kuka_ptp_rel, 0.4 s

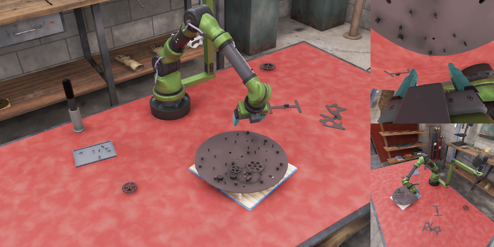R joints -9 36 3 92 -13 96 -4, 347 134 96, -50 21 -84, -35 -94 -2, 80. Camera 1238 -579 917, -72 37 -59, 50 87 -6

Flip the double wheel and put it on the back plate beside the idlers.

PTP_REL {A1 -2.83, A2 5.05, A3 6.08, A4 1.99, A5 4.84, A6 11.04, A7 -0.22}
